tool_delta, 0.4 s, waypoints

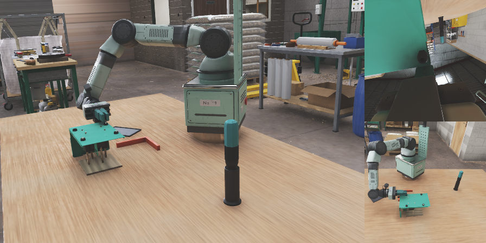R -300 330 1203, 49 5 -87, 87 0 49, 5. Camera 479, -2 29 96, 100 5 0

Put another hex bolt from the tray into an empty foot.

R504500500500499499501
